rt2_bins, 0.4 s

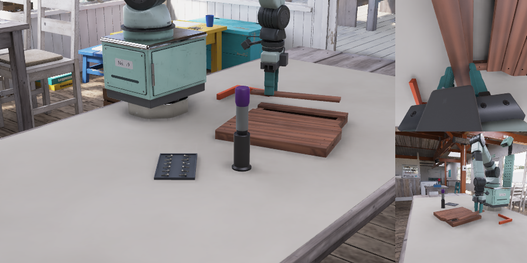R 291 200 73, -1 -1 -100, 36 -93 0, 34. Camera 1287 -1265 583, -62 70 -34, 75 66 -1

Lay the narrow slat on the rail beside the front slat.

0 154 101 113 127 127 107 255
